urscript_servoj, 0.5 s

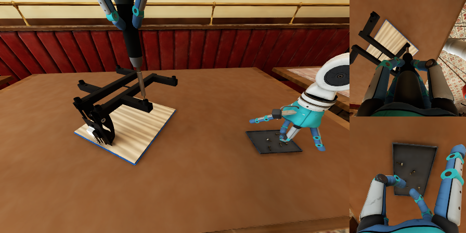R joints 71 49 -101 83 -93 54 -105, 476 -282 806, 0 0 -100, 91 -42 0, 14, tips 0 -14 111, 95 0 110, 0 14 111, -93 0 112. L joints 130 50 -123 111 -53 54 -46, 407 156 1103, 1 -3 -100, -27 -96 3, 22, tips 0 17 123, 17 0 123, 0 -18 122, -18 0 123. Torso joints 515. Base. Head 12 42. Camera 158 18 1115, 73 16 -67, 21 -98 0
servoj([1.2425, 0.8491, -1.7659, 1.4447, -1.6262, 0.9360, -1.8287]) # right
rq_move(227) # right
set_thumb([0.000, -0.014, 0.111]) # right
set_index([0.095, 0.000, 0.110]) # right
set_middle([0.000, 0.014, 0.111]) # right
set_ring([-0.093, 0.000, 0.112]) # right
servoj([2.2655, 0.8776, -2.1482, 1.9452, -0.9176, 0.9506, -0.7999]) # left
rq_move(211) # left
set_thumb([0.000, 0.017, 0.123]) # left
set_index([0.017, 0.000, 0.123]) # left
set_middle([0.000, -0.018, 0.122]) # left
set_ring([-0.018, 0.000, 0.123]) # left
set_torso([0.515])
set_base([0.000, 0.000, 0.0000])
set_head([0.2107, 0.7329])

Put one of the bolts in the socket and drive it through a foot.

set_index([0.096, 0.000, 0.109]) # right
set_ring([-0.096, 0.000, 0.108]) # right
servoj([2.2516, 0.8681, -2.1521, 1.9432, -0.9296, 0.9363, -0.7941]) # left
rq_move(241) # left
set_thumb([0.000, -0.013, 0.100]) # left
set_index([-0.025, 0.006, 0.087]) # left
set_middle([0.001, 0.020, 0.088]) # left
set_ring([0.021, 0.006, 0.092]) # left
set_base([0.000, 0.000, 0.0001])
set_head([0.2129, 0.7317])
